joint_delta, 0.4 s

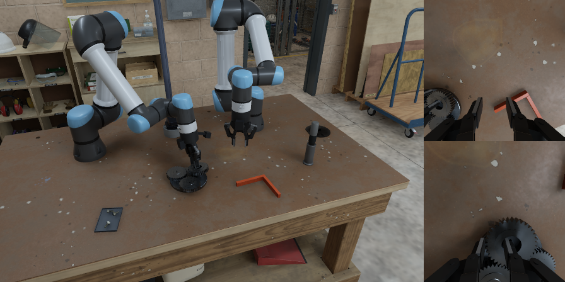R joints 41 16 122 148 90 -60, 362 22 57, 12 10 -99, 97 19 14, 31. L joints 12 -7 127 120 90 -16, 413 209 150, 0 0 -100, 47 88 0, 40. Camera 1419 -227 825, -81 25 -52, 30 95 -1

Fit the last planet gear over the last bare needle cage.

R498513445392498496490 L500500500499500500500
